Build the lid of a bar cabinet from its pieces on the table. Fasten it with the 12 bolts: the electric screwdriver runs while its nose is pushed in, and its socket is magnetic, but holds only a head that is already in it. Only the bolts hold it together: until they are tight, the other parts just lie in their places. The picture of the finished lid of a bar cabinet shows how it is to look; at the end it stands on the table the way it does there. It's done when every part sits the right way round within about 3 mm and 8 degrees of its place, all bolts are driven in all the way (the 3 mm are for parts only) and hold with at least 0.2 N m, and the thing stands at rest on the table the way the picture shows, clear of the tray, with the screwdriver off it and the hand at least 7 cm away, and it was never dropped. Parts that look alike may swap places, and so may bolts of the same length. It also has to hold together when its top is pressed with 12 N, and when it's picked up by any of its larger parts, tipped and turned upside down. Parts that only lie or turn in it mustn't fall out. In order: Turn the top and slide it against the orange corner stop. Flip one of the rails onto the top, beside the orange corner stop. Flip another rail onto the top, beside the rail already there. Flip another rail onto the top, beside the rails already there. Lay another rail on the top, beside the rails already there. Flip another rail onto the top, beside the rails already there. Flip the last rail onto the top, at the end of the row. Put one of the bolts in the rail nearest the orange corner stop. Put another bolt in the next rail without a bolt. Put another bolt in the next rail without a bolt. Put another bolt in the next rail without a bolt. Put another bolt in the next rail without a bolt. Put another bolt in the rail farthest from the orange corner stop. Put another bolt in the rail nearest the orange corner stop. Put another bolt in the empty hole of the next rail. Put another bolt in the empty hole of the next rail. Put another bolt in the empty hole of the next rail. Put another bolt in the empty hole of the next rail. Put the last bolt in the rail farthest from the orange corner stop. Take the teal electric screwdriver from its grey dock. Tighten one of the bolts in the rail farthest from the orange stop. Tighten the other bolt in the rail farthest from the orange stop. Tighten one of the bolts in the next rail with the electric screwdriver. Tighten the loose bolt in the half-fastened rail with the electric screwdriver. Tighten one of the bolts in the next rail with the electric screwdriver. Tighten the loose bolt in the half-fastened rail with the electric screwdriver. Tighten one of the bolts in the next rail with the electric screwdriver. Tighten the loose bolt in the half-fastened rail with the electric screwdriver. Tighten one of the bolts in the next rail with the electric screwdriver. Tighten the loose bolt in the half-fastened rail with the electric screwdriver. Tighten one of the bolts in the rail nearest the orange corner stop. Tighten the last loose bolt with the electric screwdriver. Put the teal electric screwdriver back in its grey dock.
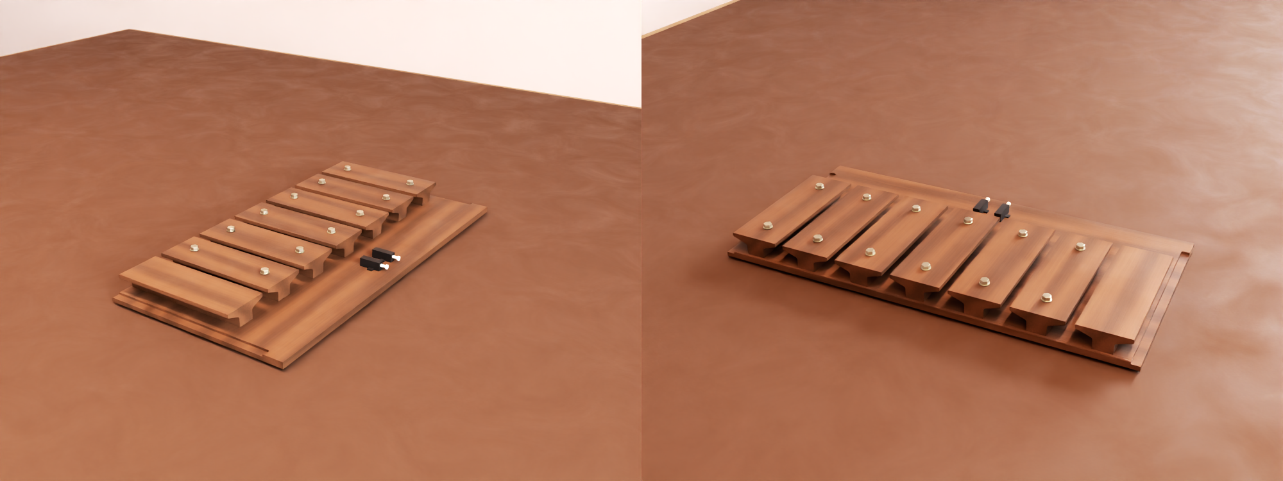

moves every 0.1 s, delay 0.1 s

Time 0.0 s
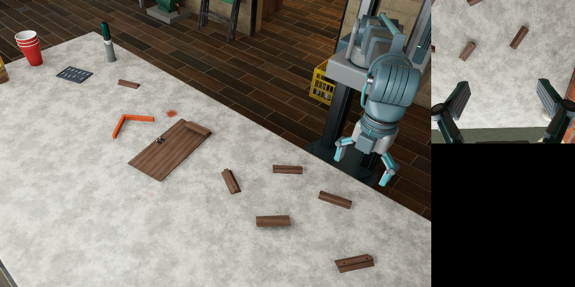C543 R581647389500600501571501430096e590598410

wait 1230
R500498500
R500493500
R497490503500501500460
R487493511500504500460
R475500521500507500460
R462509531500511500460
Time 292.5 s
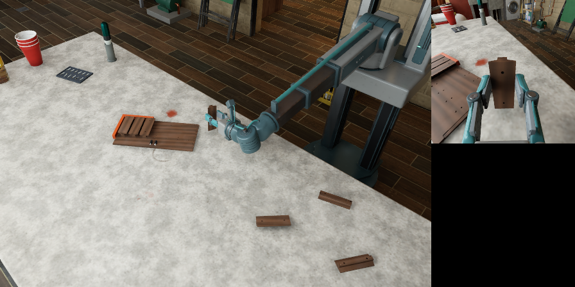C543 R497711517448524582585509551036e546694486

R470499505476501499500
R471500505476501499500
R471500505476502499500
R471500504477502499500
R471501504477503498500
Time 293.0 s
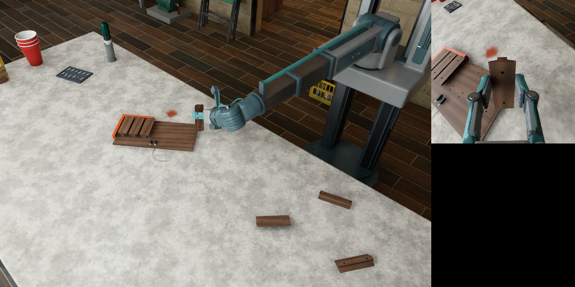C543 R485710519450551570587524543036e534680493

R471502504477503498500
R471503505476503497500
R471503506476504497500
R471503506477504497500
R472503505477505497500
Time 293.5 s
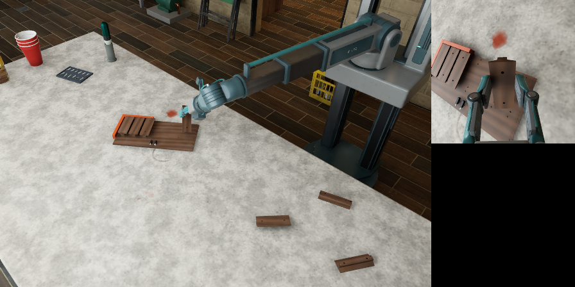C543 R473711522456574551590534529036e521670504

R472504505477505496500
R472505505477506495500
R471504505477506495500
R471505505478506495500
R472506504478506495500
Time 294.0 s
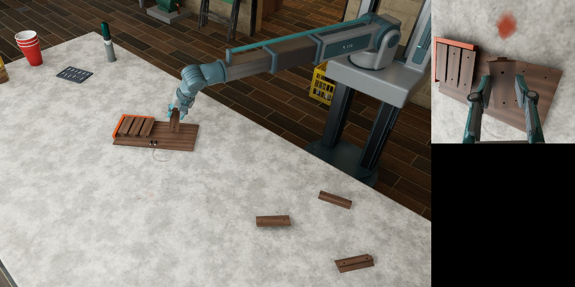C543 R461713524464589527593535509036e505663517

R472508503478506494500
R472509503478506493500
R473511504479506493500
R475515503481505494500
R483518502487504496500
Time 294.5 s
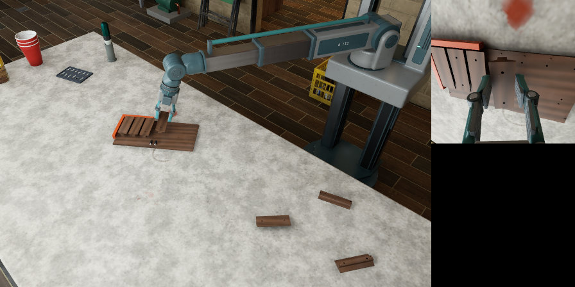C543 R449717526474597500596526491036e489662532

R491520502
R498515501
R500508501
hold
hold
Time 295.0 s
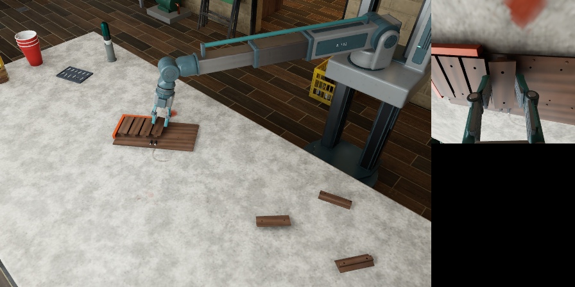C543 R446723526476597493596523487036e483668537

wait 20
R500501499
R500501498
R500502498
R500502499
R500502500
R500502500
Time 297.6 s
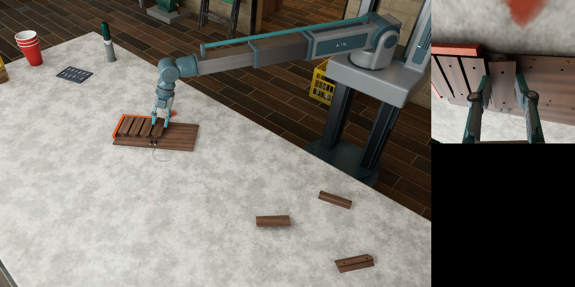C543 R445723526476597493596523487036e483668537

R500502500
hold
R500502500
hold
R500502500
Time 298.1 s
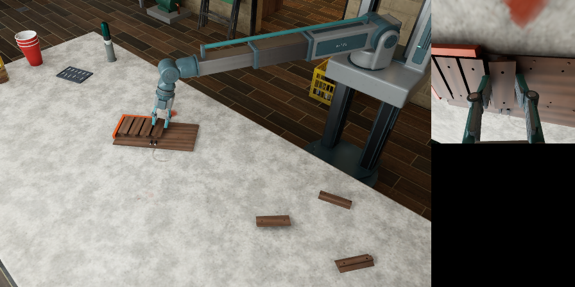C543 R445724526476597493596523487036e483669537

hold
R500500500
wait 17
R500500500500500500515
R500500500500500500512
hold
hold
hold
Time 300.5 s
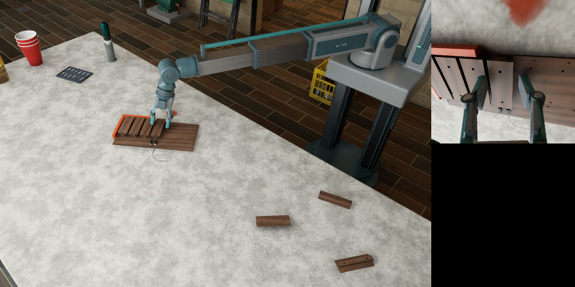C543 R446724526476597493596523487048e483669537

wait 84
R500497500
R501491499
R507485493500503499500
R519483480499507498500
R531484467498512497500
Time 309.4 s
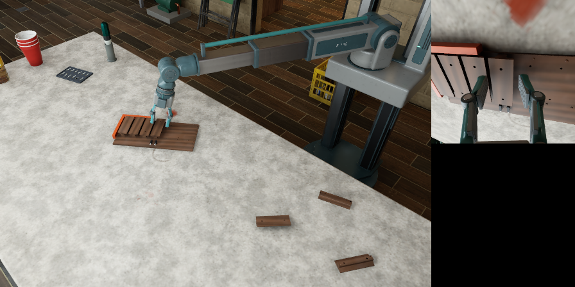C543 R446722526476597493596522486048e483667536

R539487456497515497500
R543489451497517496500
R546491447497518496500
R547492447498518495500
R547494447498519496500
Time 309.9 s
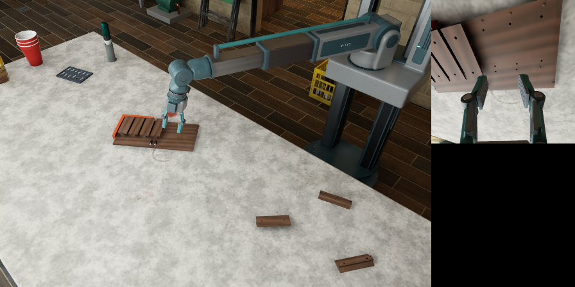C543 R461716508480598494592517465048e496661521

R546496448498519496500
R546498446498519496500
R546499446498518495500
R546498446498518495500
R546498447498518496500
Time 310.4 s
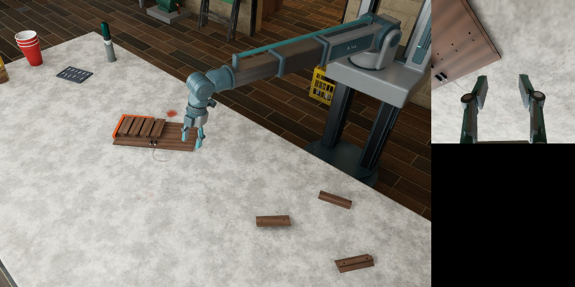C543 R481715486484599497580511441048e512660500

R546498447498519496500
R545498447498519496500
R545498447498519496500
R545498447499518496500
R545499447499518496500
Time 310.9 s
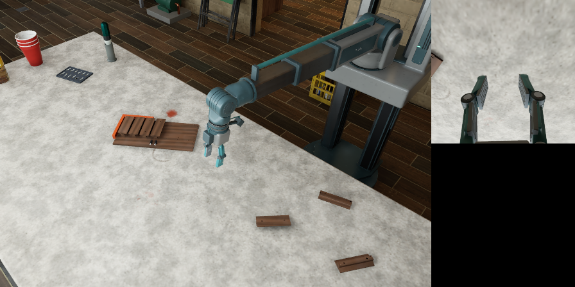C543 R502714461489599498559505420048e529658476

R545501447499519496500
R545502447499519496500
R546502447500519496500
R547503447500519496500
R547504448500519496500
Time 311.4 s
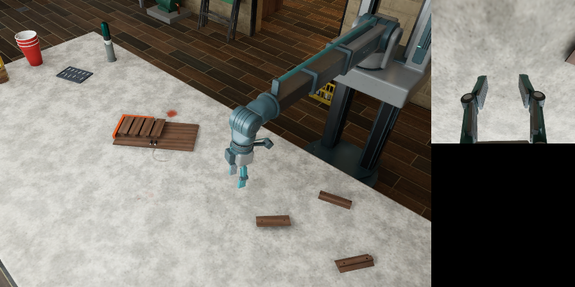C543 R520714441494600500538502408048e540658459

R545505448500519497500
R543507449500518497500
R540509451500517497500
R534513459500514497500
R522516474500509498500
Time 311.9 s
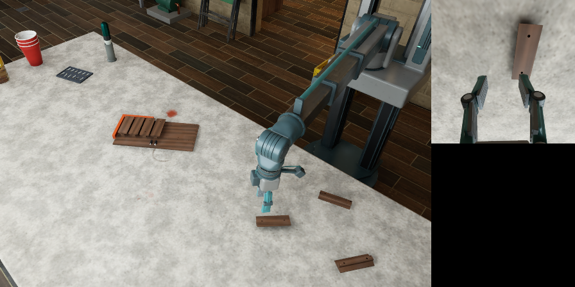C543 R538716419499600501512501401048e554660439

R511517488500505499500
hold
R501505499
hold
hold
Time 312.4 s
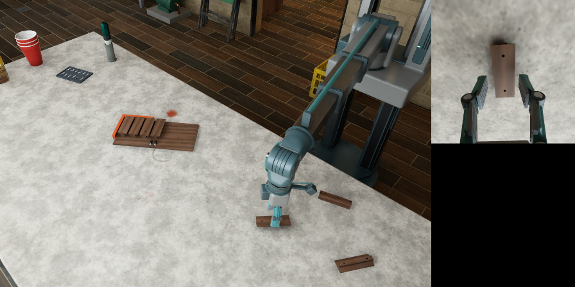C543 R544722413500600502503502400048e558665432

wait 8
R500503500
R501508499
R501512499
R501514499
R500511499
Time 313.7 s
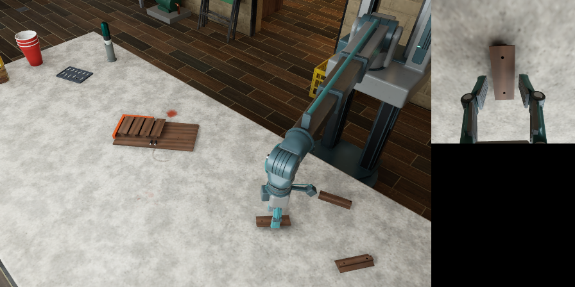C543 R544724412500600502503501400048e558667432

R500507500
hold
R500501500500500500477
hold
hold
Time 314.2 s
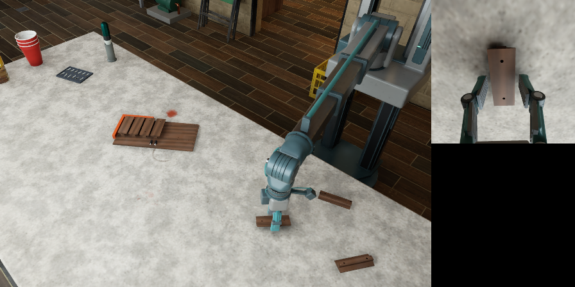C543 R544727412500600501503501400048e558669432

hold
hold
hold
hold
hold
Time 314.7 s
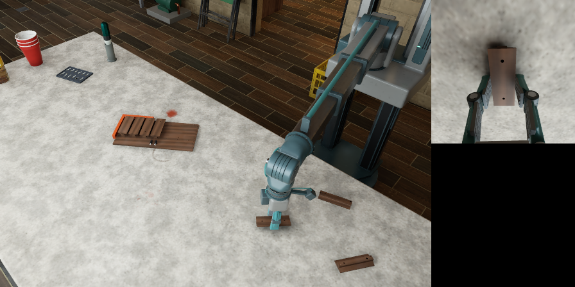C543 R544727412500600501503501400036e558669432

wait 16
R500497501
R498491503500499500500
R492485511500496500500
R480483524500491501500
R469484537500486502500
R460486548501482503500
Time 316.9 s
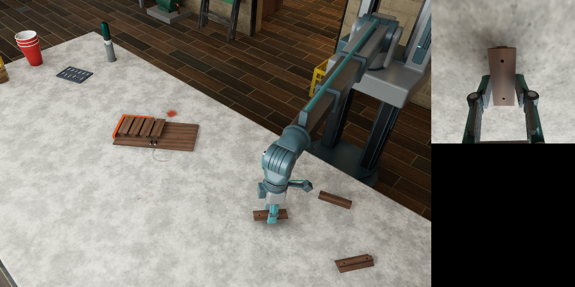C543 R541722417500600501509501400036e556666435

R457488553501481504500
R456491555502480504500
R456493554502480504500
R456494553502480504500
R456495553502480504500
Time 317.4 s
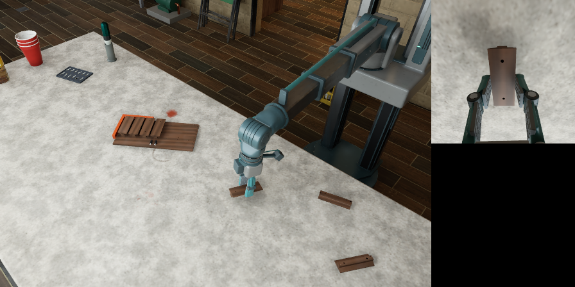C543 R523718439494600502537504407036e544662454

R456495555502480503500
R456496555503479503500
R455497555503479503500
R455498554503480504500
R455498554503480504500
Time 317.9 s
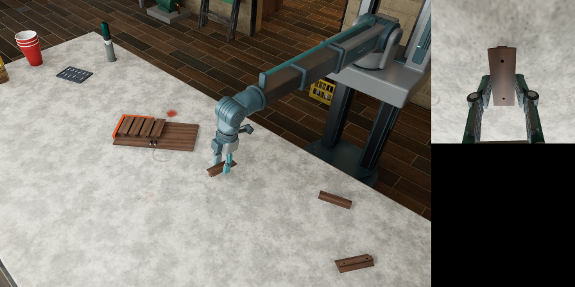C543 R504716462489599503562509422036e531660474

R455498554503480504500
R455498554504480503500
R455499554504480503500
R455500555504480503500
R456500555504480504500
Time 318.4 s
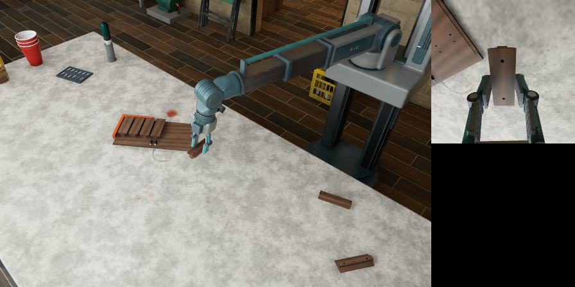C543 R483715487483599503583516447036e514660498

R457500555504480504500
R458501554505480504500
R457503554505480503500
R457506553505481503500
R460510550505482503500
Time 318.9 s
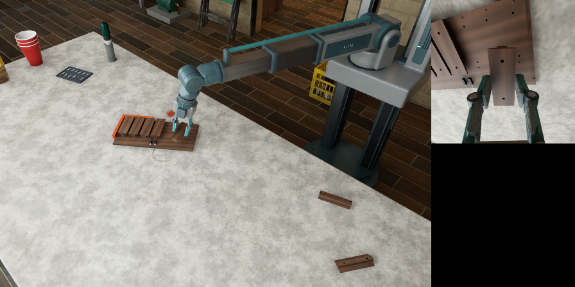C543 R466716507478598503593522471036e503661514

R468514541504486503500
R481517525503491502500
R491516511
hold
R500505500
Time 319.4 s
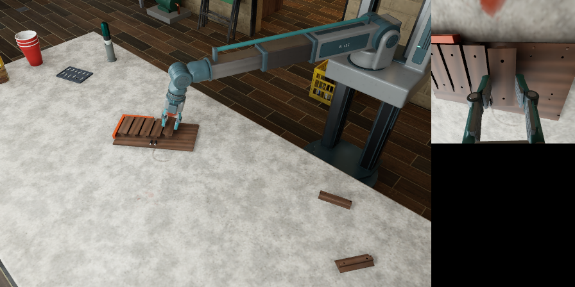C543 R456722520475597504596525488036e494666526

R500501500
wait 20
R500502500
R499504500
R499505500
hold
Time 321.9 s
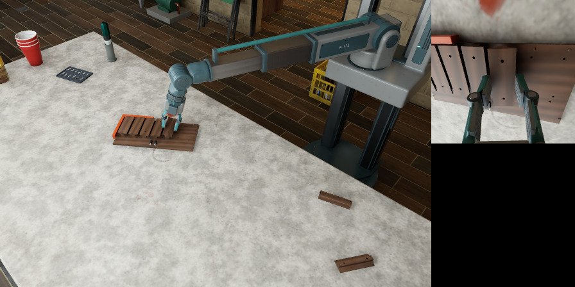C543 R456723520475597504596525487036e494668526

R500502500
R500502500
hold
R500502500
R500502500
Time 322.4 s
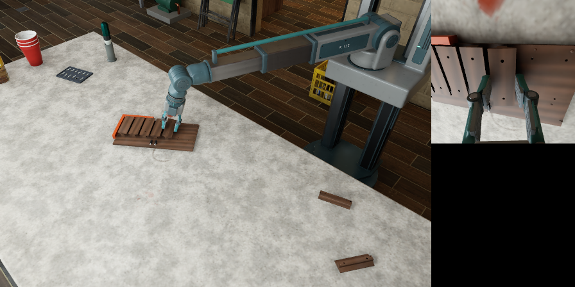C543 R456724520475597504596525487036e493669526

hold
R500502500
R500500500
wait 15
R500500500500500500514
R500500500500500500512
hold
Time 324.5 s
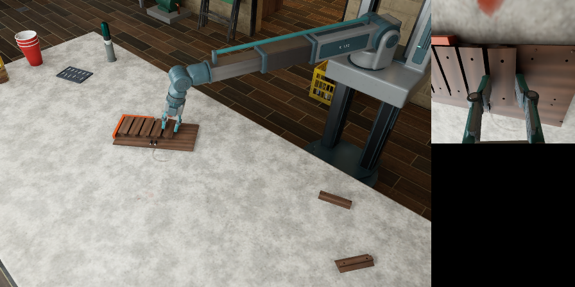C543 R456724520475597504596525487036e493669526

hold
hold
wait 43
R500499500
R501494499
R504488498501499501478
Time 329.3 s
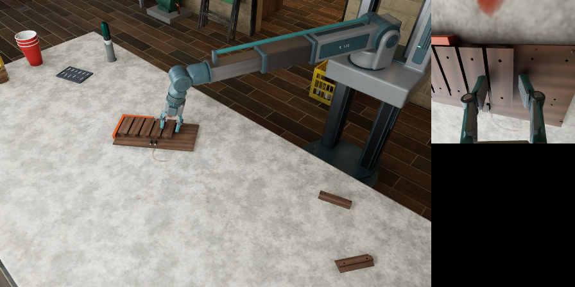C543 R456724520475597504596525487048e493669526

R517484490502496502500
R533484480504493504500
R548486472506490505500
R557488468508488506500
R560491467509487506500
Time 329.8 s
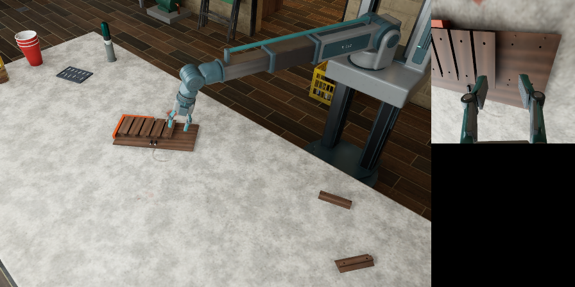C543 R467718513470595506595530497046e504665521

R561493466509487505500
R560495466509487505500
R559496466510487505500
R560497465510487505500
R561497465510488505500
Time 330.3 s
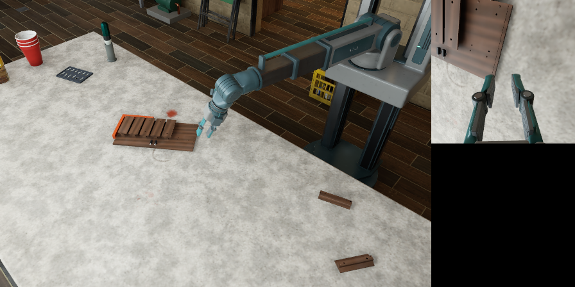C543 R492715499461591513591537519026e533664507

R561497465510488505500
R561496465510488505500
R561497465511488504500
R561497464511488504500
R560498464511489504500
